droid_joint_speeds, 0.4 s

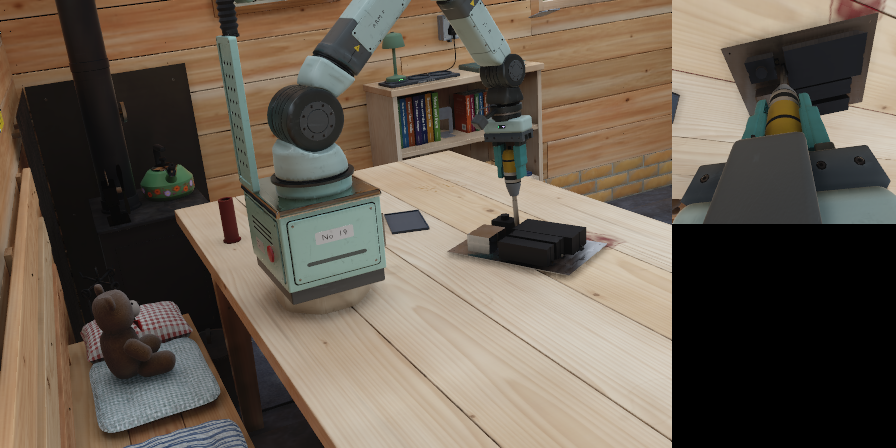R joints -4 40 2 106 -11 34 -12, 476 -2 167, 2 -8 -100, 44 -90 8, 35. Camera -417 -1296 622, 32 89 -33, 92 -37 -11

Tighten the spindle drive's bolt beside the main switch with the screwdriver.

[0.00, 0.02, 0.00, 0.00, 0.00, -0.01, 0.00, 1.00]
